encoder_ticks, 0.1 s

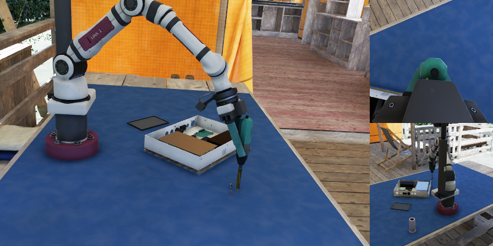R joints 22 42 85 -18 31 10, 525 -233 135, 39 -25 -89, -53 -85 1, 34. Camera 283 -1167 557, 7 93 -35, 100 -5 8
2300,2522,3015,1846,2396,2166,34

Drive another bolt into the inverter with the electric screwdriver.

2298,2508,3010,1843,2417,2158,0
